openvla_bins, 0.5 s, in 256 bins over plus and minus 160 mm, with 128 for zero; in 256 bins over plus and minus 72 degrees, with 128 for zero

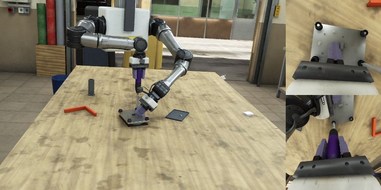R -23 -102 1638, -3 96 27, -94 7 -35, 32. L -24 95 1598, -69 72 -3, -35 -31 88, 0. Base. Camera 633, 6 -95 -31

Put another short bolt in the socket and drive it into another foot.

128 123 126 128 128 128 0 128 128 128 128 128 128 0 128 128 128
